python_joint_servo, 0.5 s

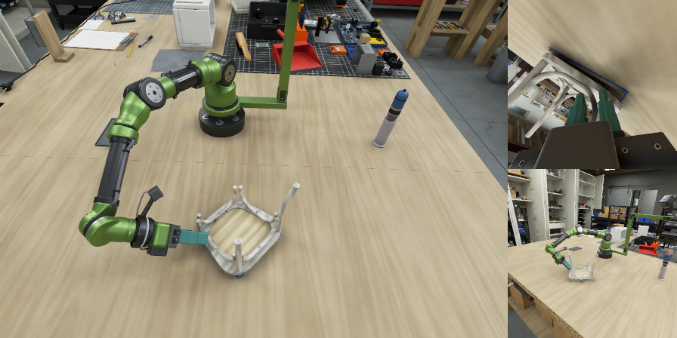R joints 31 73 30 50 -17 110 -31, 505 -7 44, -22 80 -55, -47 -59 -66, 20. Camera 835 110 656, -68 1 -73, -2 100 3
arm.servo_j([0.537, 1.278, 0.532, 0.879, -0.298, 1.921, -0.548])
arm.gripper.move(0.020)

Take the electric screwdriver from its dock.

arm.servo_j([0.521, 1.313, 0.524, 0.794, -0.333, 1.988, -0.573])
